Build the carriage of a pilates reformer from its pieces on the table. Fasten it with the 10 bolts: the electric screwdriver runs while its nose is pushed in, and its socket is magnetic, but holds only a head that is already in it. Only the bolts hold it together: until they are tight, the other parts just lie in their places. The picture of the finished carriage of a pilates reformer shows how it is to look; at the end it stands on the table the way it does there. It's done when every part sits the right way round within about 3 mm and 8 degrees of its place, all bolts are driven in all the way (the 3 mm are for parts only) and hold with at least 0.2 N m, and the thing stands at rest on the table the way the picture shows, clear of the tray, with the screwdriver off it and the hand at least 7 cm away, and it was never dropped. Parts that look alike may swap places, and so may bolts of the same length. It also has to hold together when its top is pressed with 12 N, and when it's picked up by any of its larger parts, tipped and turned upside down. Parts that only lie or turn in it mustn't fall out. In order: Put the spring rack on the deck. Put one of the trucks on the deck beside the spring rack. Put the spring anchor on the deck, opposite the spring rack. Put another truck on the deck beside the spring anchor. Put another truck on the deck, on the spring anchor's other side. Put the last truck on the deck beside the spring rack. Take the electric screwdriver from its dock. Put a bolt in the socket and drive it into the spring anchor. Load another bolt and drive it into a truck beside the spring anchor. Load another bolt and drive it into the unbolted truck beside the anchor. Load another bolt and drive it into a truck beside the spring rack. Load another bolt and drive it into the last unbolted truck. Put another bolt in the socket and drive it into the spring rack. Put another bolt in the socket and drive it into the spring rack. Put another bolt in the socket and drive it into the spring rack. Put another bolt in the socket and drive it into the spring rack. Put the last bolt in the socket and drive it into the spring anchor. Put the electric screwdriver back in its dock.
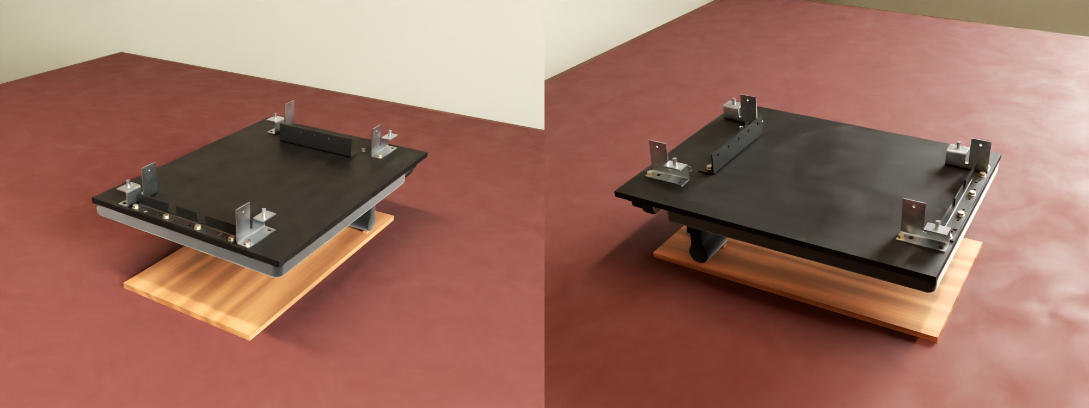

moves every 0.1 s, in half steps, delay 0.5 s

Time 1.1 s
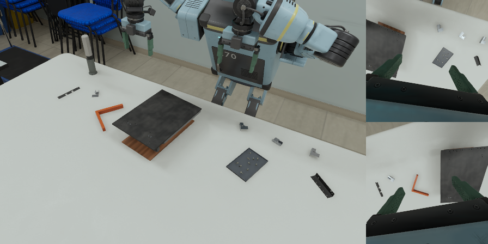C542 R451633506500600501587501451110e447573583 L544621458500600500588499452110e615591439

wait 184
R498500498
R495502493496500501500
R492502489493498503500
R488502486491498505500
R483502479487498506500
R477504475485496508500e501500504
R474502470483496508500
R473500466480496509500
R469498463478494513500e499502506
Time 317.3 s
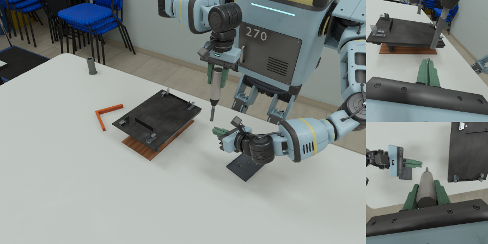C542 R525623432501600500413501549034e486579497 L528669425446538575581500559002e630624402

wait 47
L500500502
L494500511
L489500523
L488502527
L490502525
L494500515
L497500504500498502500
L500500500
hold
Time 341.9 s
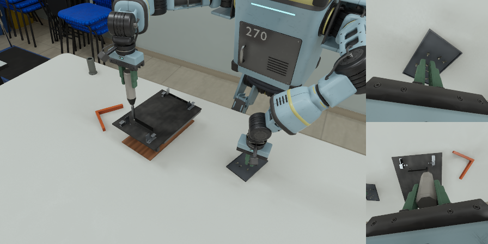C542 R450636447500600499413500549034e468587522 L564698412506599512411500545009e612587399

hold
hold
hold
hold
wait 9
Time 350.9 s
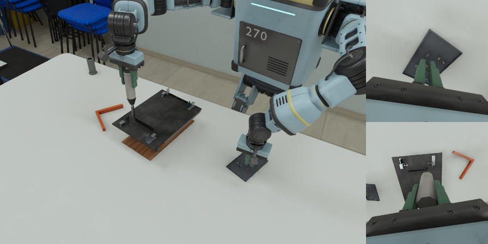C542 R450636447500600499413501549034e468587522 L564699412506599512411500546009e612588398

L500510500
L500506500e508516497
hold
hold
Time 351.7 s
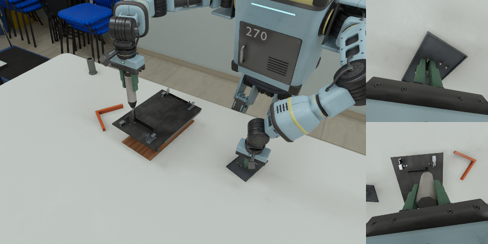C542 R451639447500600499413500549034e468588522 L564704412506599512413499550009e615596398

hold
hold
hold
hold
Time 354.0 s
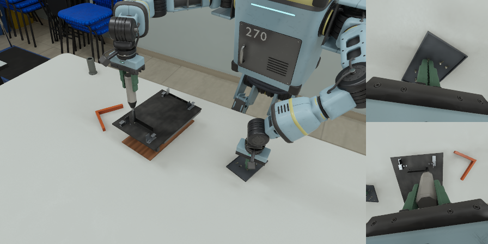C542 R451640447500600499413501549034e468589522 L564704412506599512413500550002e616597397

L500490500
hold
R502498500
R502500500
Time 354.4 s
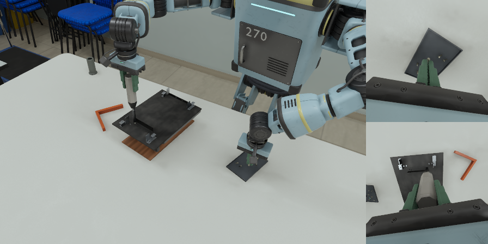C542 R451640447500600499413500549034e468589522 L564696412506599512413499550002e622596396

hold
hold
hold
hold
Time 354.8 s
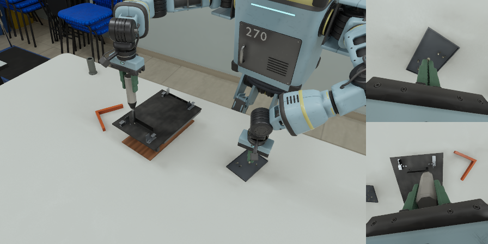C542 R450640447500600499413500549034e468589522 L564693412506599512413499550002e622594395

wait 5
R500502502
R499502504
R501502504
R501502504
R501502504
R502502502502500498500
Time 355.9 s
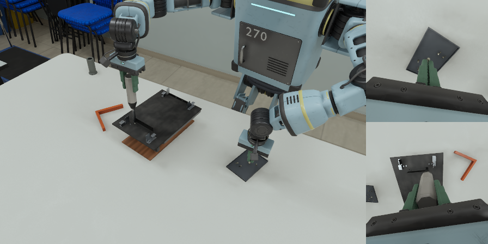C542 R451640447500600499413500549034e468589522 L564693412506599512413499550002e622594395

R498496498
R499496496
R500496498502500500500
hold
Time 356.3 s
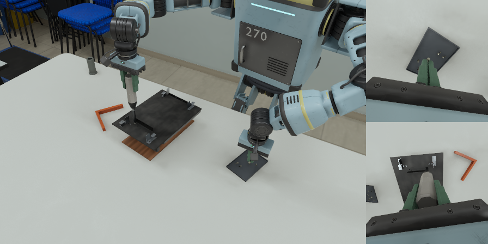C542 R451640447500600498413501549034e468589523 L564693412506599512413499550002e622594395

R500498500
R500498500
hold
hold
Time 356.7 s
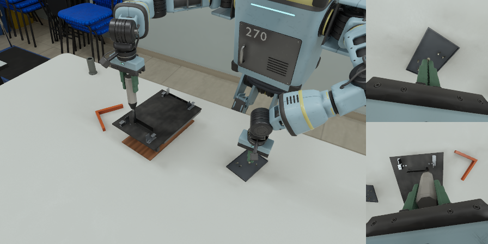C542 R451641447501600499413501549034e468589523 L564693412506599512413499550002e622594395

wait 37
R500498500 L496498501503508505500
L489494505508518511500
R500500500 L481490507514530518500
R502502500 L472488512519540525500
R500504500 L465484517521552533500
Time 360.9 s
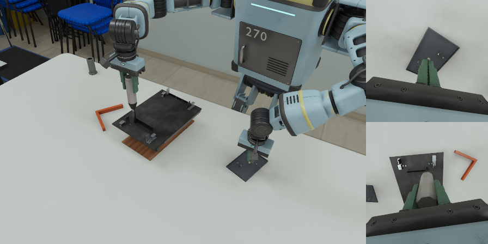C542 R451641447500600500413501549034e468589522 L564693412506599512413499550002e622594395

R500506500 L459476518524562544500
R500508500 L459474518521564550500
R500510502 L459474516519560551500
R500512502 L455472518514558557500
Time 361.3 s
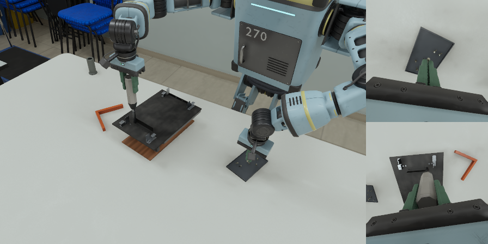C542 R451641447501600500413501549034e468589522 L562692413501598517421490561002e625595395

R500512502 L453470519511558564500
L453468519508558570500
R500510500 L453466519503556577500
L453468518499550579500
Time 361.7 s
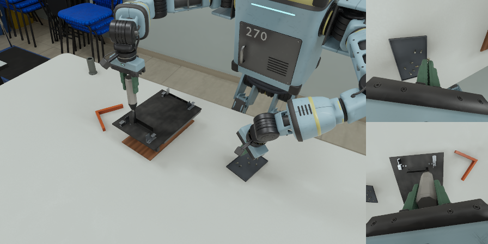C542 R451642447500600500413501549034e468590522 L554687416484591537461460583002e631602395

L455470516497542574500
L459470518496534568500
L458470522495528564500
L460474525494522554500
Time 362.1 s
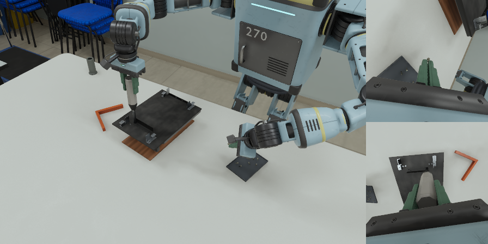C542 R451642447500600499413501549034e468590522 L544681420465575556522448583002e634612397

L466480523497514536500
L477484523497506518500
L483490520499502506500
L490494513
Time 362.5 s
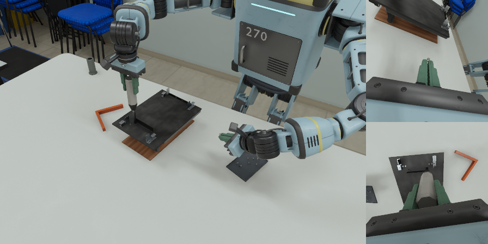C542 R451642447500600500413500549034e468590522 L534674424450552570570476568002e634624402

L495498505500500500500
hold
hold
hold
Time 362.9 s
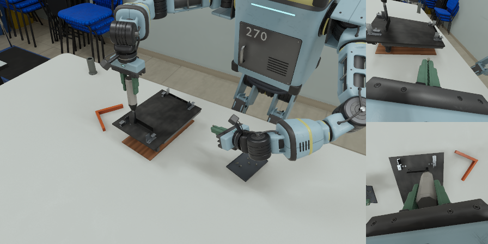C542 R451642447500600500413500549034e468590522 L527670430446538575581499559002e630630405

hold
hold
hold
hold
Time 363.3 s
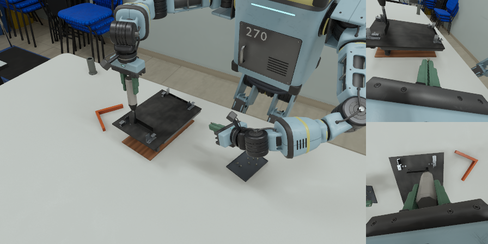C542 R451642447500600500413500549034e468590522 L526669431445538575581500559002e629630406

hold
hold
hold
hold
